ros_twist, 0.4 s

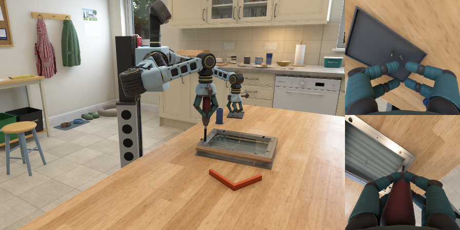R 301 -411 172, 3 -2 -100, -99 -14 -3, 6, tips 19 -11 129, 19 12 128, -19 10 128, -19 -11 129. L 529 108 20, -1 0 -100, 25 -97 0, 8, tips 19 12 109, 19 -12 109, -19 -12 109, -19 12 109. Base. Camera 198 -1501 485, -4 96 -28, 100 3 -1

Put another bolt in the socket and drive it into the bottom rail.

right_twist: {linear: {x: 0.000, y: 0.001, z: -0.011}, angular: {x: 0.00, y: 0.00, z: 0.00}}
right_gripper: {position: 0.000}
right_thumb: {thumb_x: 0.000, thumb_y: 0.000, thumb_z: 0.000}
right_index: {index_x: 0.000, index_y: 0.000, index_z: 0.000}
right_middle: {middle_x: 0.000, middle_y: 0.000, middle_z: 0.000}
right_ring: {ring_x: 0.000, ring_y: 0.000, ring_z: 0.000}
left_twist: {linear: {x: 0.000, y: 0.000, z: 0.000}, angular: {x: 0.00, y: 0.00, z: 0.00}}
left_gripper: {position: 0.007}
left_thumb: {thumb_x: 0.000, thumb_y: 0.000, thumb_z: 0.000}
left_index: {index_x: 0.000, index_y: 0.000, index_z: 0.000}
left_middle: {middle_x: 0.000, middle_y: 0.000, middle_z: 0.000}
left_ring: {ring_x: 0.000, ring_y: 0.000, ring_z: 0.000}
cmd_vel: {linear: {x: 0.000, y: 0.000}, angular: {z: 0.000}}
